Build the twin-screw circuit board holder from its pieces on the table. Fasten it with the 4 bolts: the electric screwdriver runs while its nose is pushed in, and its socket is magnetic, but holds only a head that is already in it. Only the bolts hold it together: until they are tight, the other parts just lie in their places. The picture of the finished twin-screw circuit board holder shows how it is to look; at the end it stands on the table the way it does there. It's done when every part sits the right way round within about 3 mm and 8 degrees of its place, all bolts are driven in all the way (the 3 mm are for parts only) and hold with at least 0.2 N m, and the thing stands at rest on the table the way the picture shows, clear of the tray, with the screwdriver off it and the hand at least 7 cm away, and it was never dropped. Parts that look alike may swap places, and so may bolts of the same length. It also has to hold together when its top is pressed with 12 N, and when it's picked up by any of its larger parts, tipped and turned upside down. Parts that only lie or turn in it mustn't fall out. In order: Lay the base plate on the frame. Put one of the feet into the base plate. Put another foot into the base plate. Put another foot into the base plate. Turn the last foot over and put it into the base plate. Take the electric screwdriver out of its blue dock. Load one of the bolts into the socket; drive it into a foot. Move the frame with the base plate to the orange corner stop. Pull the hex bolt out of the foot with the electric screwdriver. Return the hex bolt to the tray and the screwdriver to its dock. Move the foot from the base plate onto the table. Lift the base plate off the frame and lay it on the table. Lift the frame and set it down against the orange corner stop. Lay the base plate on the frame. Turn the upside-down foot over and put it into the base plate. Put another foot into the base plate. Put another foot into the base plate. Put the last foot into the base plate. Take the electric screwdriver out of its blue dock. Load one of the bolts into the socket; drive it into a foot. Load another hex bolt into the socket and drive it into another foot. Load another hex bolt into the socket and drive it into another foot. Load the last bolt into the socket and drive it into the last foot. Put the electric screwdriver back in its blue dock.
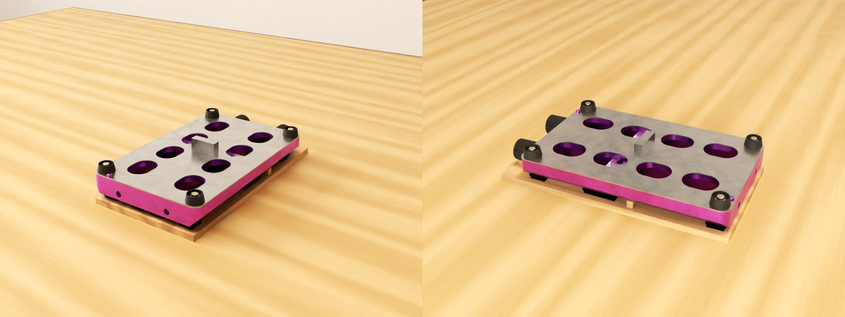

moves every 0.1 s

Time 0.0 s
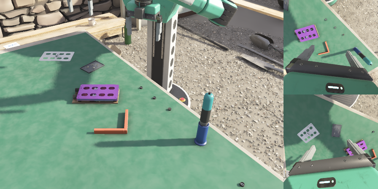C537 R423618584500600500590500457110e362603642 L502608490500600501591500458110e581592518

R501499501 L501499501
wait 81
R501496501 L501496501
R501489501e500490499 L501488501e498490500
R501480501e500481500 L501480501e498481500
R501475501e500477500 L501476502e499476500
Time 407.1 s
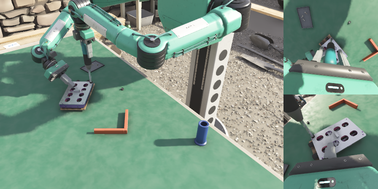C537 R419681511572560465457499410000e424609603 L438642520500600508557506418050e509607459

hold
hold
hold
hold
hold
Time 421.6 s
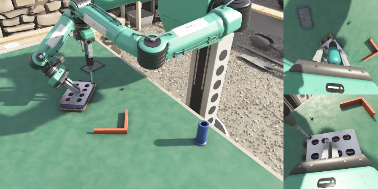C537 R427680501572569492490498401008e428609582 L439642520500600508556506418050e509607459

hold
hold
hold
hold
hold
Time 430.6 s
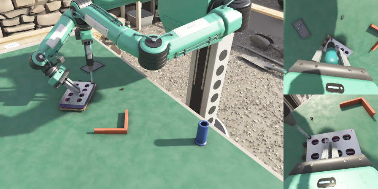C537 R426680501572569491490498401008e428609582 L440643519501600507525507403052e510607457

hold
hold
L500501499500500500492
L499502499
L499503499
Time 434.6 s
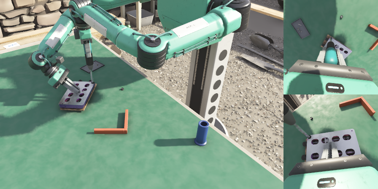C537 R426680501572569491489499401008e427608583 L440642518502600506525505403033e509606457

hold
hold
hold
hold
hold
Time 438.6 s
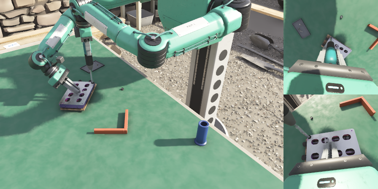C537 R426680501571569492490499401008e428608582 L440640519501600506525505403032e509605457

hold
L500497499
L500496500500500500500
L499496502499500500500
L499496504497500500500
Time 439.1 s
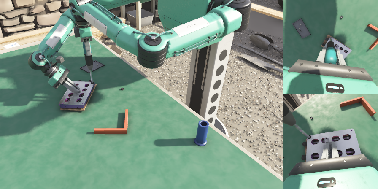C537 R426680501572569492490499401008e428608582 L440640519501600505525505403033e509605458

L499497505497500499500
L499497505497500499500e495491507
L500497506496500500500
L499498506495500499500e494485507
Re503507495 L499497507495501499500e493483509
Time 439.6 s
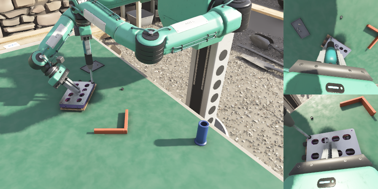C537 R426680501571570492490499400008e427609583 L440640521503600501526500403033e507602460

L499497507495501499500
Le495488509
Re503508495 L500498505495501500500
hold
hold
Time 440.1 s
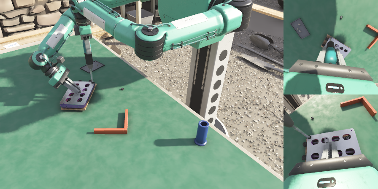C537 R427680501572570493491499400008e428608582 L440640521503600500526499403033e507600461

hold
hold
hold
hold
hold
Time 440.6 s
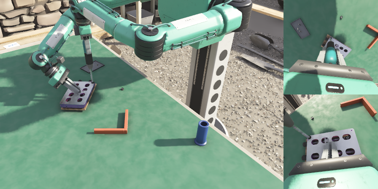C537 R427680501572569493491499400008e428608582 L440640521503600500526500403033e507600461

hold
hold
hold
hold
L499497506494501499500
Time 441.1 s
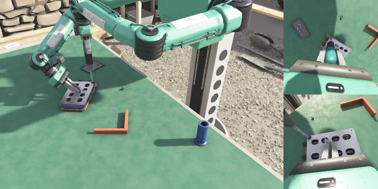C537 R427680501572569493491499400008e428608582 L440640521503600500526500403033e507600461

L498497507493501499500
L498498509492501499500e491485515
L497496511491501499500e490480517
L497496511
hold
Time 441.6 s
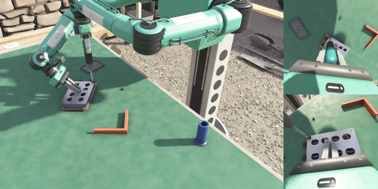C537 R427680502572569494493499400008e428609582 L439640522505600496526495404035e505596464

R499518500
hold
hold
hold
hold
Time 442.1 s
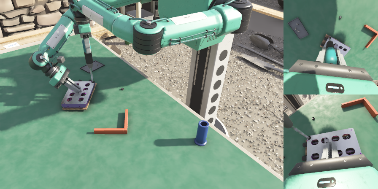C537 R427680502573569494492500400008e428609582 L439640522505600495526494404035e505596464

hold
L499496508496501500500
L499496506498501500500
L500496505499502501500
L500495503500502501500
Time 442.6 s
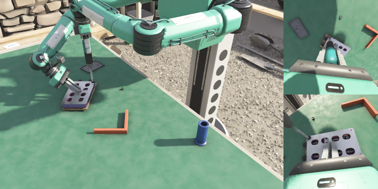C537 R427680502573569494492500400008e428609582 L439640522504600496526495403035e505596463

L500496502501501501500
L500496501501500501500
L501496500501501501500
L500496498501501500500
L500496496501500500500
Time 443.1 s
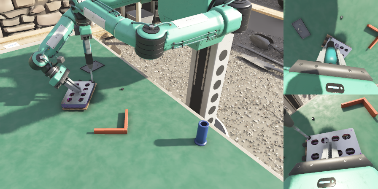C537 R427680502573569494492499400008e428609582 L440639521502600502525502403033e507598459

L501496495501500501500
L501497494501500501500
L501497494502500501500
L500497495
L500497496
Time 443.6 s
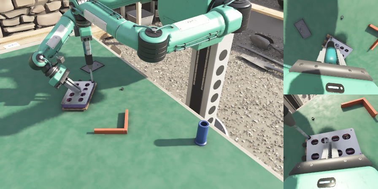C537 R427680502573568493492499400008e428609582 L440639519501600507525506403033e509599456

hold
hold
hold
hold
hold
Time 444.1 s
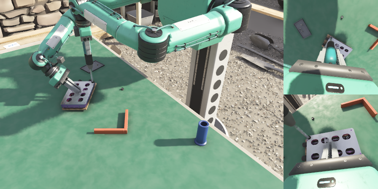C537 R427680501572569493492499400008e428609582 L440639519501600507525507403033e510599456

hold
hold
hold
hold
hold
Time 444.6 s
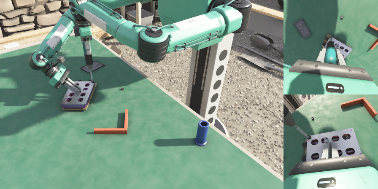C537 R427680501572569493492499400008e428609582 L440639519501600507525506403033e510599456

hold
hold
hold
L500499497
L500500498
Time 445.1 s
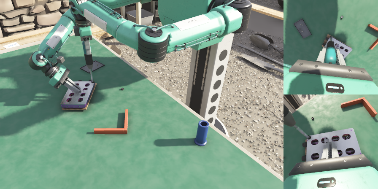C537 R427680501572569493492499400008e428609582 L440639519501600507525506403033e509599456

hold
L500499497
hold
L500499498
hold
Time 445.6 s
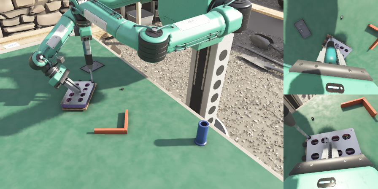C537 R427680501572569493491499400008e428609582 L440639519501600507525506403033e510599456

L500501498
L500499498
hold
hold
hold
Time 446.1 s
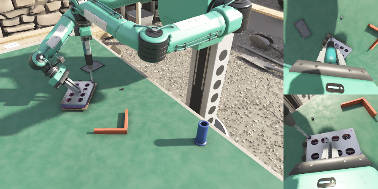C537 R427680501572569493491499400008e428609582 L440639519501600507525506403033e510599456

hold
hold
hold
hold
hold
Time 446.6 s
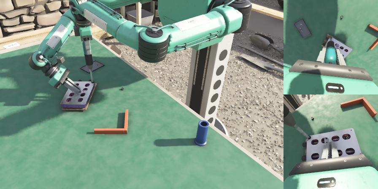C537 R427680501572569493491499400008e428609582 L440639519501600507525506403033e510599456

hold
hold
hold
L500500498
hold
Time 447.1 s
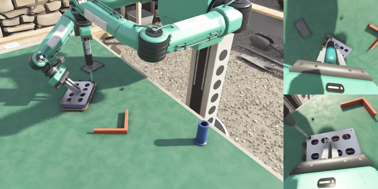C537 R427680501572569493491499400008e428609582 L440639519501600507525506403032e510599456

hold
L499501498
L499500498
L500501498
L500500498
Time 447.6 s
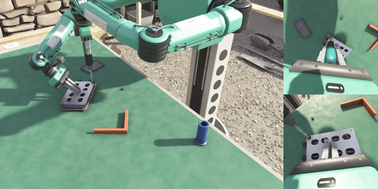C537 R427680501572569493491499400008e428609582 L440639519501600507525506403033e510599456

hold
hold
L500501498
L500500499
hold
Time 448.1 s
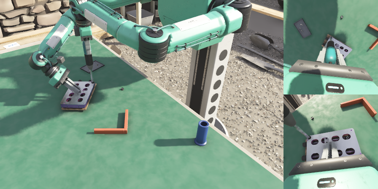C537 R427680501572569493491499400008e428609582 L440639519501600507525506403032e510599456

hold
hold
L499502499
L500504499
L500506499
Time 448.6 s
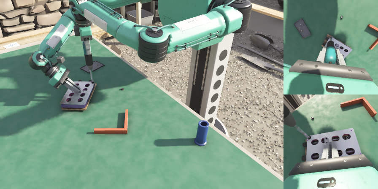C537 R427680501572569493491499400008e428609582 L440639519501600507525506403033e510599456

L500508499
L500509499
L499509499
L499509498
L499510498
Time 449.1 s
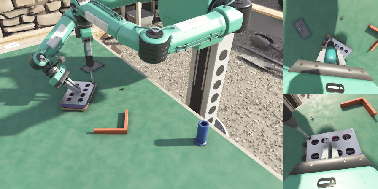C537 R427680501571570492491498400008e428609582 L441640519501600506526506404033e510601456

L499510498
hold
hold
L498509499
L498508498
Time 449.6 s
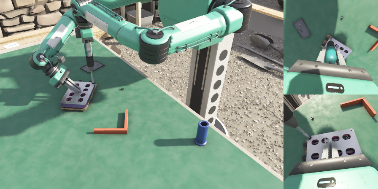C537 R427680501572569492491498400008e428610582 L441641519501600506526506404033e510601456

L498509498
L498507498
hold
hold
hold
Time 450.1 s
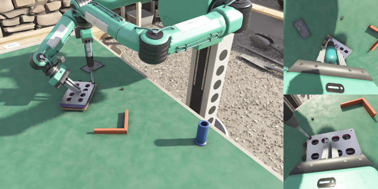C537 R427680501572569492491498400008e428610582 L441641519501600507527506404033e510601456

L499507499500502500500
hold
hold
hold
hold
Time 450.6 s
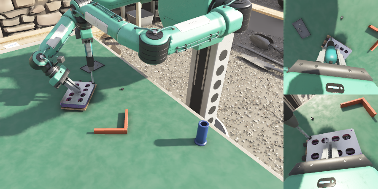C537 R427680501572569492491498400008e428610582 L441641519501600507526506404033e510601456

hold
hold
hold
hold
hold
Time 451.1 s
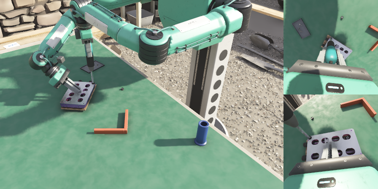C537 R427680501572569492491498400008e428610582 L441642519501600507526506404033e510601456

hold
L499504499
L499502499
L499499499
L499498499
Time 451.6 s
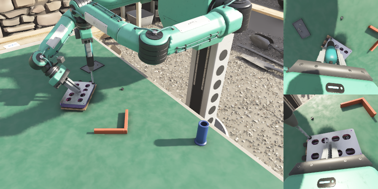C537 R427680501572569492491498400008e428609582 L441641519502600507526506404034e510601456

L499498499
hold
hold
L499499499
hold
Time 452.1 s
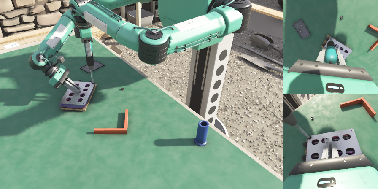C537 R427680501572569492491498400008e428609582 L441641519502600507525506403034e510601456

hold
hold
hold
hold
hold
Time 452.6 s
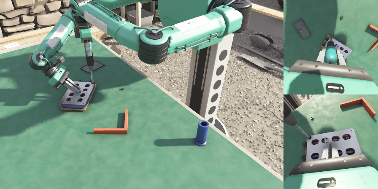C537 R427680501572569492491498400008e428609582 L440640518502600507525506403034e510601456

hold
hold
L499501499
hold
L500500499
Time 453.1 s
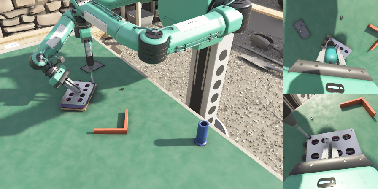C537 R427680501572569492491498400008e428609582 L440640519502600506525506403034e510600456

hold
hold
hold
hold
hold
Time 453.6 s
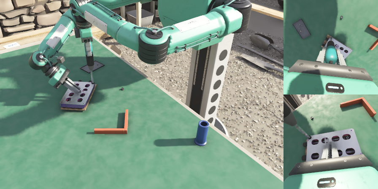C537 R427680501572569492491498400008e428609582 L441640519501600506525506403034e510601456

hold
hold
hold
hold
hold
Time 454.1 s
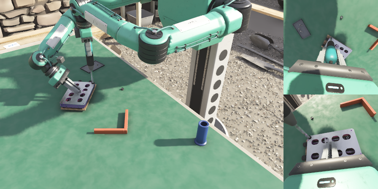C537 R427680501572569492491498400008e428609582 L441640519501600506525506403034e510601456

hold
hold
hold
hold
hold
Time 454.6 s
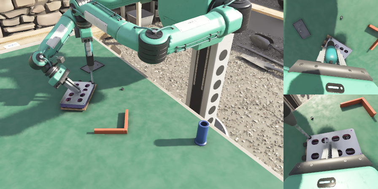C537 R427680501572569492491498400008e428609582 L441640519501600506525506403033e510600456

hold
L499501499
hold
hold
hold
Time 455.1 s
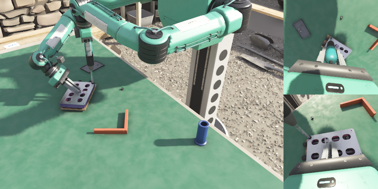C537 R427680501572569492491498400008e428609582 L441640519502600506525506403033e510601456

hold
hold
hold
hold
hold
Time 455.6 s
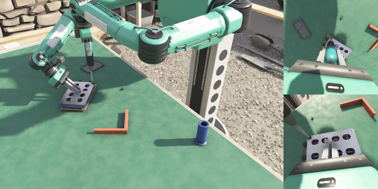C537 R427680501572569492491498400008e428609582 L441640518502600507525506403034e510601456

hold
L499500499
hold
hold
hold
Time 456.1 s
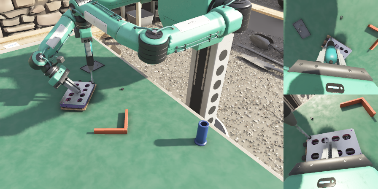C537 R427680501572569492491498400008e427609582 L440640518502600507525506403034e510601456

hold
hold
hold
hold
hold
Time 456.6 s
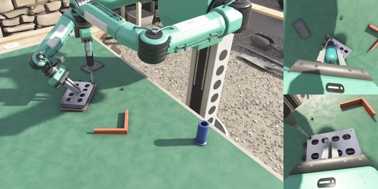C537 R427680501572569492491498400008e428609582 L440640519501600506525506403033e510600456

hold
hold
hold
hold
hold
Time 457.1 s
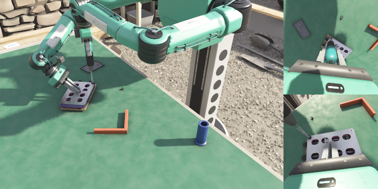C537 R427680501572569492491498400008e427609582 L440640519502600506525506403034e510600456

L500502499
L500501499
hold
L499500499
hold
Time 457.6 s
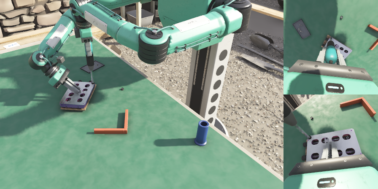C537 R427680501572569492491498400008e427609582 L441640518502600506525506403033e510601456

hold
hold
hold
hold
hold
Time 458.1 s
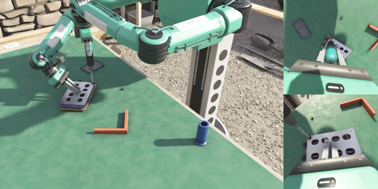C537 R427680501572569492491498400008e427609582 L441640518502600507525506403034e510601456

L499502499
L499501499
hold
hold
hold
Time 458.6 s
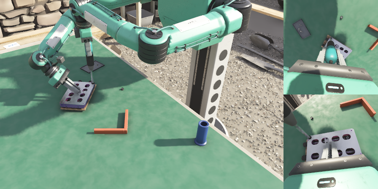C537 R427680501572569492491498400008e427609582 L440640519502600506525506403034e510600456

hold
hold
hold
hold
hold
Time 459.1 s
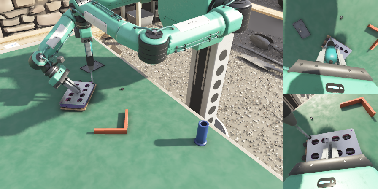C537 R427680501572569492491498400008e427609582 L440640519502600506525506403033e510601456

hold
hold
hold
hold
hold
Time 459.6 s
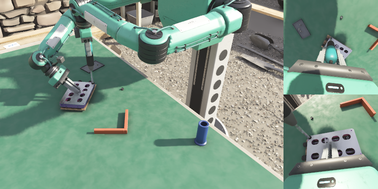C537 R427680501572569492491498400008e427609582 L440640519502600506525506403034e510601456

hold
hold
hold
hold
hold
